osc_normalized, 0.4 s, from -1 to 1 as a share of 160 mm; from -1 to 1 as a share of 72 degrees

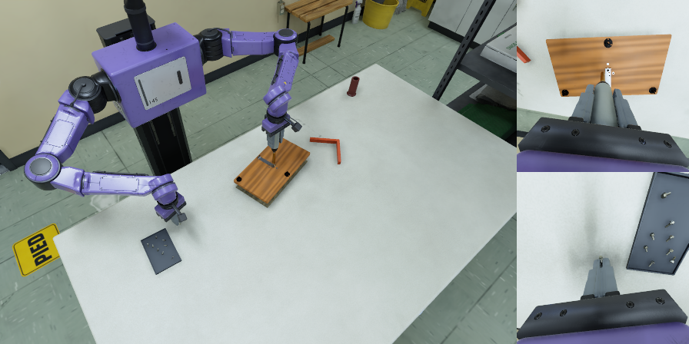R 456 -211 32, 2 0 -100, 22 -98 0, 3. L 484 234 182, 0 1 -100, 2 -100 -1, 32. Base. Camera 1097 -345 1088, -47 38 -79, 63 78 0

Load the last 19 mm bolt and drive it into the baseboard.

[-0.038, 0.033, 0.072, -0.028, -0.153, -0.501, 0.88, -0.002, 0.003, 0.094, -0.001, -0.002, 0.005, 1.00, 0.000, 0.000, 0.000]
